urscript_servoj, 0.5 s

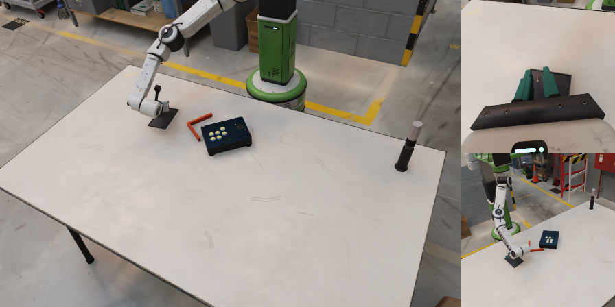R joints 43 70 -111 42 -110 110 156, 725 -254 796, -70 -38 -60, -48 88 1, 22. Torso joints 453. Base. Camera 1733 795 1897, -57 -39 -73, -48 87 -9
servoj([0.7429, 1.2157, -1.9439, 0.7331, -1.9201, 1.9137, 2.7243])
rq_move(195)
set_torso([0.453])
set_base([0.000, 0.000, 0.0000])

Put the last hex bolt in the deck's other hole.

servoj([0.7300, 1.2062, -1.9500, 0.7093, -1.9298, 1.9002, 2.7155])
rq_move(216)
